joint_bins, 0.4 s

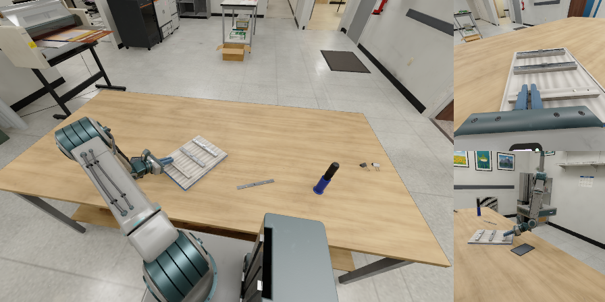R joints 34 63 -8 99 95 -59 159, 342 -494 51, -47 -77 -42, -85 52 0, 6. Torso joints 534. Base. Head -80 47. Camera -62 71 786, 12 -67 -73, -98 -17 0

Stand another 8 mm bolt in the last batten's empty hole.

128 130 128 127 128 128 128 0 128 128 128 128 128 128
